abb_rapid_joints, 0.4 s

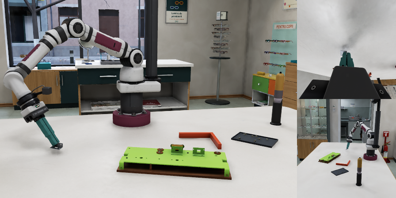R joints 60 61 72 4 83 20, 305 -314 37, 23 50 -84, -87 48 5, 1. Camera 1318 -231 385, -95 22 -20, 23 97 1
MoveAbsJ [60.2,61.0,72.0,4.2,83.3,20.4], vmax, fine, tool0;
g_MoveTo 1.1;

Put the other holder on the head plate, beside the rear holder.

MoveAbsJ [46.2,56.6,73.0,-17.7,83.0,49.1], vmax, fine, tool0;
g_MoveTo 0.0;
